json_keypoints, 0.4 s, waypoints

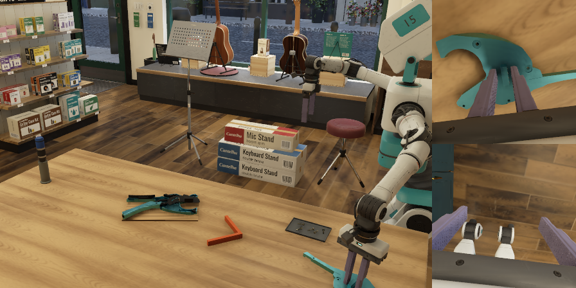R 485 -65 244, 0 0 -100, -1 -100 0, 128. L 120 807 38, 6 -2 -100, 94 -35 6, 24. Base. Camera 74 1874 868, 39 -84 -37, -90 -43 1
{"right": {"points": [485.4, -64.8, 363.8, 485.8, 9.5, 244.0, 484.7, -138.5, 243.7]}, "left": {"points": [113.1, 810.0, 158.1, 141.1, 799.7, 39.8, 99.5, 815.0, 36.9]}, "base": [0.0, 0.0, 0.000]}

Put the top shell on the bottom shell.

{"right": {"points": [485.3, -64.7, 363.8, 485.7, 9.5, 244.0, 484.7, -138.5, 243.7]}, "left": {"points": [113.0, 809.6, 158.1, 129.8, 803.4, 39.0, 110.6, 810.5, 37.7]}}
